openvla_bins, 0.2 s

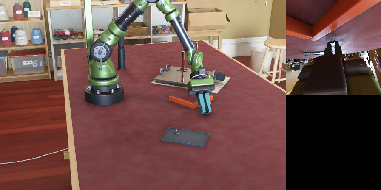R 244 58 1459, 15 94 -30, 98 -9 20, 12. Camera 617, -1 -93 -37

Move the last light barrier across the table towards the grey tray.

128 128 128 128 128 128 72
